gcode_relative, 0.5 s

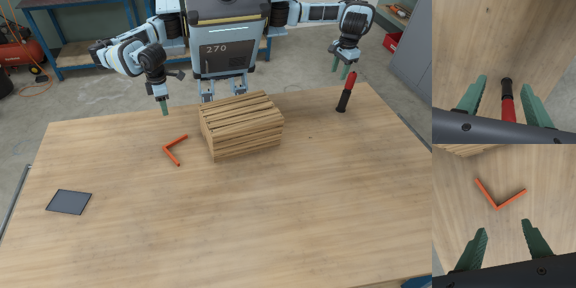R 480 -309 265, 0 0 -100, 99 16 0, 52. L 399 420 265, 0 0 -100, -99 -16 0, 52. Base. Camera 1331 -203 931, -68 7 -73, 15 99 -4

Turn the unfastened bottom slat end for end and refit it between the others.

T1 G91 G1 X3.7 Y36.7 Z-10.1 A0.0 B0.0 C0.0 S48.1
